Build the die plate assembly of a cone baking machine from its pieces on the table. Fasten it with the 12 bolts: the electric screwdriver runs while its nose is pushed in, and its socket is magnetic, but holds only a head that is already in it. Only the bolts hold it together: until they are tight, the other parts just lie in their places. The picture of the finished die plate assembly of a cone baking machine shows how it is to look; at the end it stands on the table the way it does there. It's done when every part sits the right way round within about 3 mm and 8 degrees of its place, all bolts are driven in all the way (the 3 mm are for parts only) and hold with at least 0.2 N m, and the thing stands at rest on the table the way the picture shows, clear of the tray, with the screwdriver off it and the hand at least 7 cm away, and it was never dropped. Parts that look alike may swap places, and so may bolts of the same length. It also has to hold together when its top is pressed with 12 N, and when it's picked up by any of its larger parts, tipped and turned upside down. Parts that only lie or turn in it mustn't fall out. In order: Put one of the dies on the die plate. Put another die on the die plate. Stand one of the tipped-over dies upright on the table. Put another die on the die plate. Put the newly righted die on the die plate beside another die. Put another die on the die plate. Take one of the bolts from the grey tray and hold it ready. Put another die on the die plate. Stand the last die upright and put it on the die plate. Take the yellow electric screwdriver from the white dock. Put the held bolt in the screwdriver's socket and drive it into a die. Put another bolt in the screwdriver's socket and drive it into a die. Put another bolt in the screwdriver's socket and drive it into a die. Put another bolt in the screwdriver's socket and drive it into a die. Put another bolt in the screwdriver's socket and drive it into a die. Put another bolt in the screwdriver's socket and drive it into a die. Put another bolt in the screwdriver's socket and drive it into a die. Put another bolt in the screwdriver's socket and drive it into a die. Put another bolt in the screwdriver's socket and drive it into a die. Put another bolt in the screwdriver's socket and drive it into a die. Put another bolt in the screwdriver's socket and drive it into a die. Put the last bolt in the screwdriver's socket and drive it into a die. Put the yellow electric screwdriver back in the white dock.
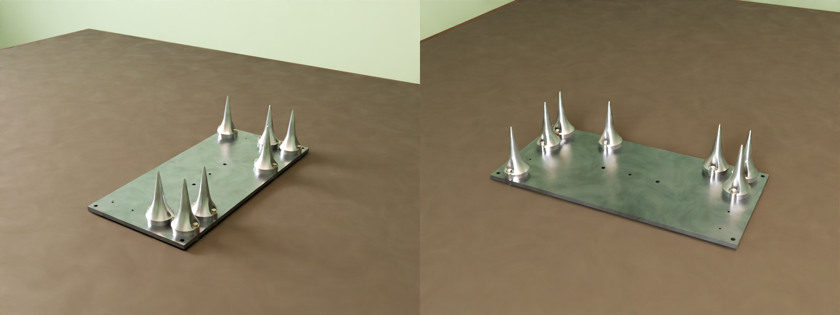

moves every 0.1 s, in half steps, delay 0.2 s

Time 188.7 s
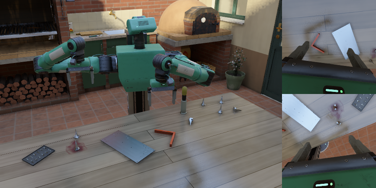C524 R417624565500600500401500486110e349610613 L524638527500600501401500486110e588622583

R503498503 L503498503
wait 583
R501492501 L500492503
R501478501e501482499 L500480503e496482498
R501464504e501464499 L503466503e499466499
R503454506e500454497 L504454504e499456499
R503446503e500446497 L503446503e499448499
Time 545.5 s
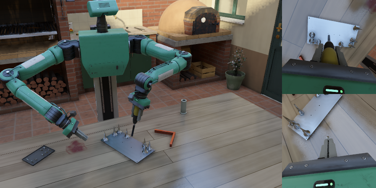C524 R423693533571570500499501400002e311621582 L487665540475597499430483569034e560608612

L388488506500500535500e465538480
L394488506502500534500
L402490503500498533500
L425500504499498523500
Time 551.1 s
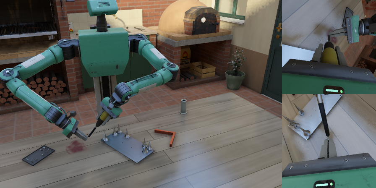C524 R422693533571570500499500400002e311620582 L443666533439579499428445542034e541622602

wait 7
L500498503
L496498504
L496500504
L497500503
L500500503
hold
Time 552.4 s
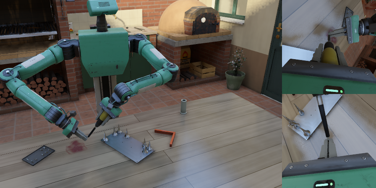C524 R422693533571570500499500400002e311620582 L442666533439579499428445542034e540622601

L500498503501496501500
L500498503506490500500
L500498503503496500500
L500498503489514500500
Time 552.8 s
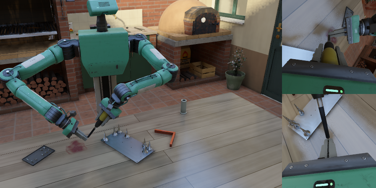C524 R422693533571570500499500400002e311620582 L442667533439579499428444541034e540622601

L501498501487516501500
R503496503 L503496503499502501500
L503496503506492500500
hold
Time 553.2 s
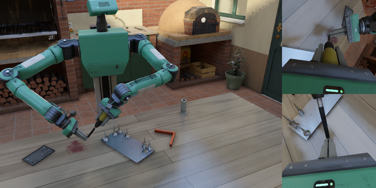C524 R422693533571571500499500400001e311620582 L442667533439579500430446546034e540623601

hold
hold
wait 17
R503498503500500500514
R503498503500500500512
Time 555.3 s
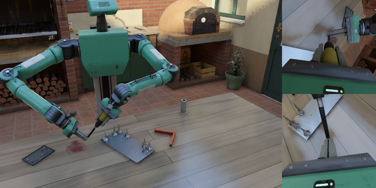C524 R422693533571570500499500400002e311620582 L442667533439579500428445542034e540623601

hold
hold
hold
hold
hold
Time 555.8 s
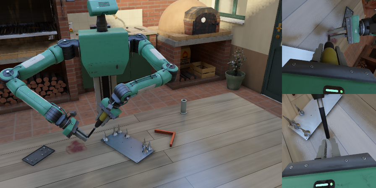C524 R423693534571570500499501400014e311620582 L442667533439579500428445542034e540623601

R497496503 L503494503
R493492501 L506490503
R493488501 L518480505
R491488502 L534472504
R477488502 L556476505499500490500e527470505
R459488497499500501500 L577486510500500476500
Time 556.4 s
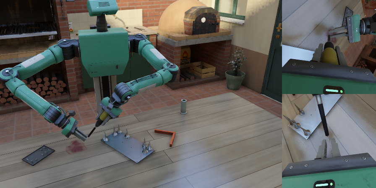C524 R421692533571570500499501400014e310620583 L443665533439579500428445542034e541622602

R437500490504506513500 L590496515501500466500
R420514487510514529500 L600502517500500462500
R410522485511518536500 L604504518500500462500e531456515
R403524481511518539500 L607504518501500463500
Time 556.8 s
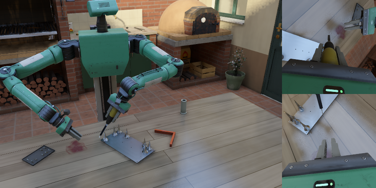C524 R412691532568573499497502400014e306618586 L459663535452588499420457542034e548614604

R399526479511518539500 L606504514500500462500
R396528479510518537503 L604506513500500462500e519464512
R395526478507520537500 L593514512500500467500
R395522478506522538495 L579526512500500473500
